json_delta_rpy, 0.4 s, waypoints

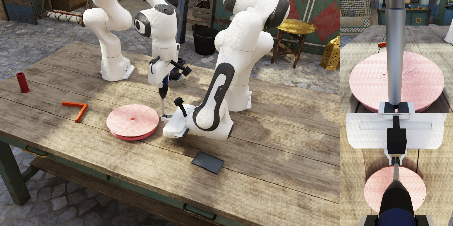R 433 133 1033, 1 0 -100, 100 0 1, 37. L 434 142 860, 0 -100 -8, -100 0 0, 3. Camera 1332 540 1603, -74 -31 -59, -40 92 2

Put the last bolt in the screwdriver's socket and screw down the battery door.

{"right": {"position": {"x": -0.4, "y": -0.9, "z": 0.6}, "rotation": {"roll": 0.1, "pitch": 0.0, "yaw": 0.0}, "grip": 0.01}, "left": {"position": {"x": 0.2, "y": -0.3, "z": 2.5}, "rotation": {"roll": -0.4, "pitch": 0.0, "yaw": 0.1}, "grip": 0.07}}
